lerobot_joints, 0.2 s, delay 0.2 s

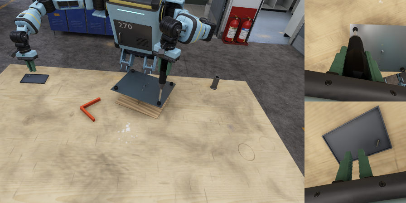R joints 105 71 -105 76 -77 63 -5, 486 -533 63, 7 16 -99, 9 -98 -15, 13. L joints 119 42 -80 77 91 -105 14, 577 310 320, 0 0 -100, -35 -94 0, 33. Torso joints 438. Base. Camera 1400 410 837, -75 -13 -65, -25 96 10
{"right_j1.pos": 104.6, "right_j2.pos": 71.2, "right_j3.pos": -105.0, "right_j4.pos": 75.9, "right_j5.pos": -77.1, "right_j6.pos": 62.7, "right_j7.pos": -4.6, "right_grip.pos": 12, "left_j1.pos": 119.2, "left_j2.pos": 42.4, "left_j3.pos": -79.7, "left_j4.pos": 76.8, "left_j5.pos": 91.2, "left_j6.pos": -105.3, "left_j7.pos": 14.3, "left_grip.pos": 30, "t1.pos": 438.4, "forward.pos": 0.0, "left.pos": 0.0, "turn_left.pos": 0.0}

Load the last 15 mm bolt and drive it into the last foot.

{"right_j1.pos": 104.1, "right_j2.pos": 67.6, "right_j3.pos": -106.7, "right_j4.pos": 69.3, "right_j5.pos": -82.1, "right_j6.pos": 64.4, "right_j7.pos": 10.0, "right_grip.pos": 12, "left_j1.pos": 119.3, "left_j2.pos": 42.3, "left_j3.pos": -79.6, "left_j4.pos": 76.8, "left_j5.pos": 91.3, "left_j6.pos": -105.5, "left_j7.pos": 14.5, "left_grip.pos": 0, "t1.pos": 438.3, "forward.pos": 0.0, "left.pos": 0.0, "turn_left.pos": 0.0}
